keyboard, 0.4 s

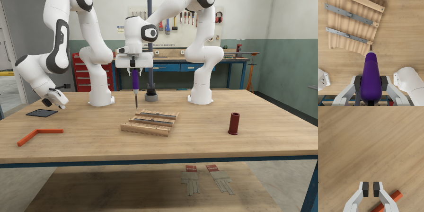R -521 330 931, 32 89 32, 81 -8 -59, 9. L -132 172 1020, 0 100 1, -100 0 -4, 33. Camera 1186, 0 33 94, 100 0 0

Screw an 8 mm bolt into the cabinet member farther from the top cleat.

R> a79 f8 w32 k8 q4 j4 L> x33
